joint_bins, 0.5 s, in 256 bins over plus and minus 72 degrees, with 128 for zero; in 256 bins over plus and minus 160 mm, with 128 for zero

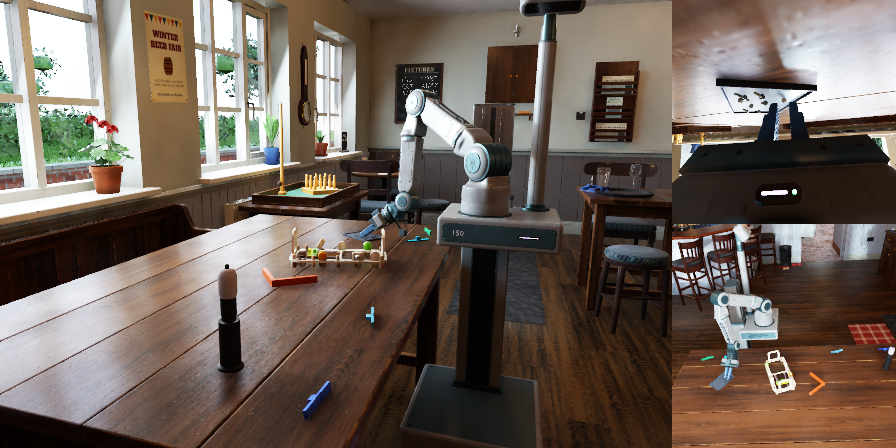R joints 134 56 9 129 -19 -53 -11, -174 -458 24, -16 -77 -62, 98 -21 0, 14. Torso joints 539. Base. Camera 1695 92 444, -92 -33 -19, -34 94 0

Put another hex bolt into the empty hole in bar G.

128 130 128 127 128 127 128 32 128 128 128 128
